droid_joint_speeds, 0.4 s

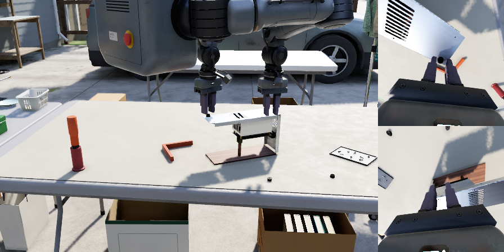R joints 93 26 -109 104 -73 -2 104, 440 -111 199, 0 0 -100, -89 45 0, 24. L joints 96 15 -115 128 -68 -9 -70, 286 63 195, 0 0 -100, -100 0 0, 24. Torso joints 484. Base. Camera -580 -965 642, 56 75 -36, 79 -61 -2

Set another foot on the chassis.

[-0.22, 0.38, -0.09, -0.24, 0.17, -0.14, 0.09, 0.70, 0.11, 0.03, 0.11, 0.07, -0.06, 0.14, 0.06, 0.74, 0.006, 0.000, 0.000, 0.000]
